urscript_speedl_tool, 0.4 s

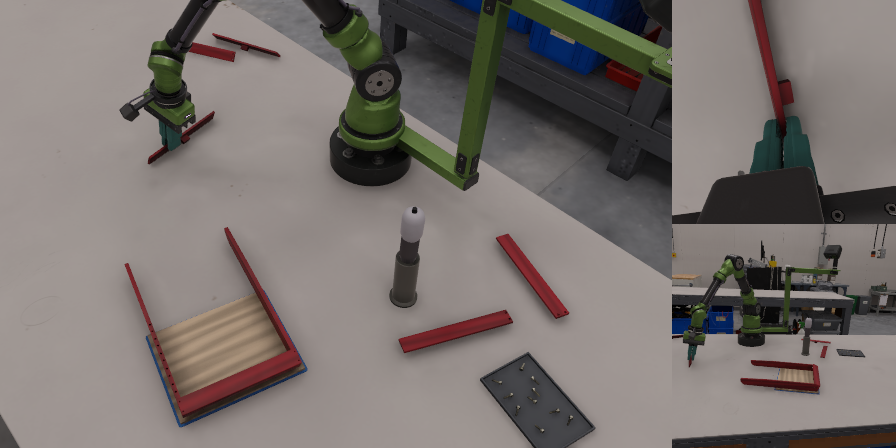R -347 883 1069, -17 98 12, 79 21 -58, 7. Camera 910, 0 73 68, 100 0 0

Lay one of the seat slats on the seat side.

speedl(in_tool([-0.001, -0.001, -0.007, 0.00, 0.00, 0.00]), a=5)
rq_move(255)
